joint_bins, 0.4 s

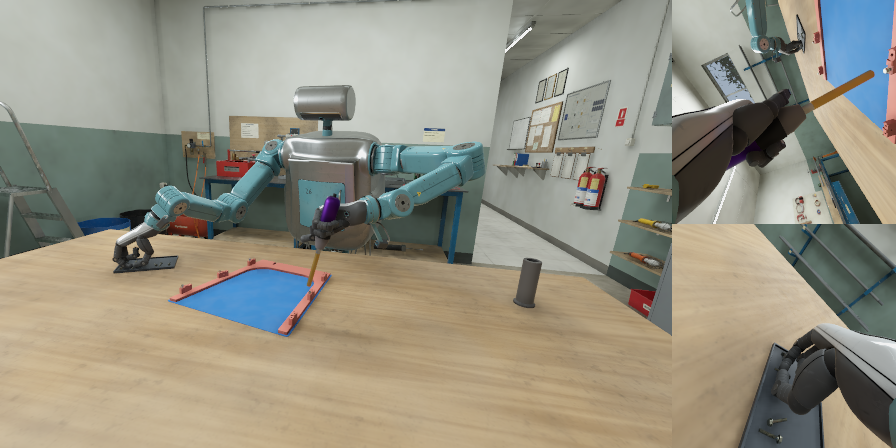R joints 57 10 -14 69 -15 -88 63, 686 -319 -2, 8 4 -100, 55 -83 1, 0, tips 18 40 106, 20 53 108, 7 44 64. L joints 113 63 -120 101 71 14 -52, 664 239 175, 94 -9 -32, 3 98 -19, 0, tips 65 -96 79, 21 -30 75, 5 -27 62. Torso joints 187. Base. Camera 1193 523 353, -89 -39 -24, -41 91 4

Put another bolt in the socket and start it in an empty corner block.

131 134 119 132 137 122 132 1 128 128 128 128 128 128 128 128 128 128 128 128 128 128 128 128 1 128 128 128 128 128 128 128 128 128 128 128 128 128
